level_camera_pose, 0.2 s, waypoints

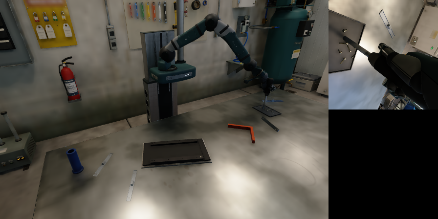R 677 459 1030, 41 50 -76, 68 38 62, 0, tips 67 96 77, 22 35 76, 5 34 71. Base. Camera 600, -2 47 88, 100 5 0
R669615507541550424568538562000t500500500i500500500m500500500 B500500500

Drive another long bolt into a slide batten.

R671615509541551424568539562000t497500502i500502493m500503491
